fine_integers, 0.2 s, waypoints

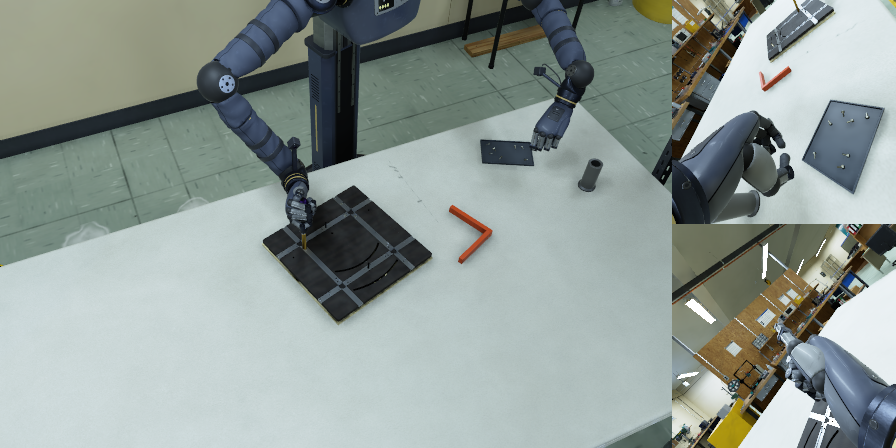R 443 -494 190, 97 20 12, 18 -96 20, 0, tips 66 95 80, 22 34 65, 6 30 59, -11 26 53, -28 40 72. L 555 189 73, 0 0 -100, -20 98 0, 1, tips 17 -35 107, 18 -59 108, 6 -44 74, -10 -40 66, -21 -39 59. Base. Camera 1246 -1119 1369, -49 41 -77, 64 77 0
44336,-49364,19027,-20423,-4166,-23448,0,6556,9520,8004,2152,3356,6451,560,3012,5885,-1127,2641,5339,-2761,3995,7162,55458,18888,7285,-3225,31247,0,129,1719,-3501,10680,1825,-5881,10798,632,-4379,7436,-951,-4048,6634,-2144,-3913,5942,0,0,0

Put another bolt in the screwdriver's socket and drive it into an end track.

44205,-49384,19532,-20253,-4036,-23535,0,6402,9600,8014,2147,3389,6246,530,3244,5856,-1086,2778,5133,-2767,3994,6870,55024,18341,7072,-1722,31367,1,61,1717,-3587,10680,1822,-5873,10788,623,-4409,7411,-951,-4051,6647,-2125,-3899,5878,-3,0,0
